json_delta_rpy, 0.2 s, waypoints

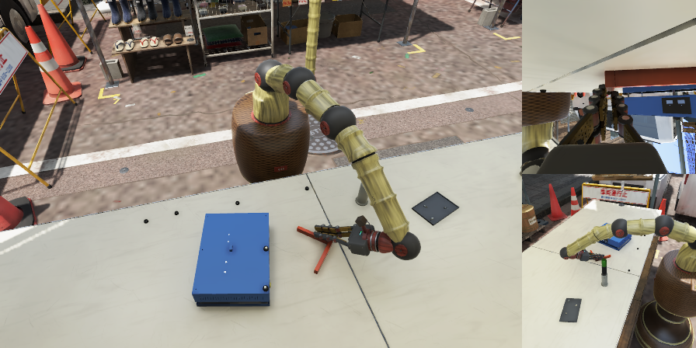R 630 28 36, -62 -67 -41, 73 -68 0, 6. Base. Camera 1221 -277 961, -70 13 -70, 22 98 -4

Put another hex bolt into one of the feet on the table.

{"arm": {"position": {"x": -18.5, "y": -22.2, "z": 34.4}, "rotation": {"roll": 0.1, "pitch": -0.2, "yaw": 0.2}, "grip": 0.03}, "base": {"forward": 0.0, "left": 0.3, "turn_left": 0.0}}
